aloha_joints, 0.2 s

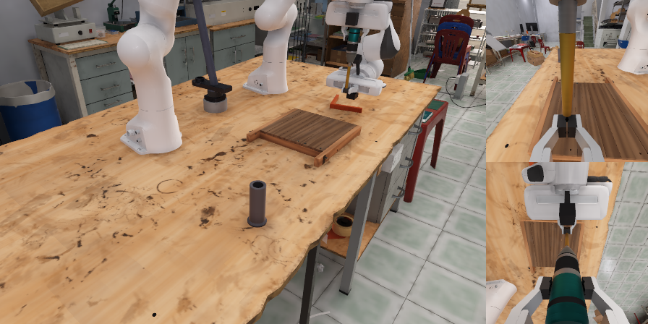R joints 28 21 23 92 -9 69 -37, 503 126 327, 0 0 -100, 100 0 0, 35. L joints -2 26 5 135 90 82 19, 504 135 147, 0 -100 -9, -100 0 0, 1. Camera 935 -1072 560, -51 70 -50, 80 59 0
[-0.028, 0.450, 0.092, 2.358, 1.577, 1.429, 0.336, 0.02, 0.488, 0.369, 0.406, 1.613, -0.156, 1.196, -0.643, 0.44]

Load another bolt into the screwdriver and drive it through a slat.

[-0.029, 0.454, 0.091, 2.356, 1.577, 1.428, 0.336, 0.04, 0.488, 0.370, 0.406, 1.610, -0.156, 1.201, -0.644, 0.00]
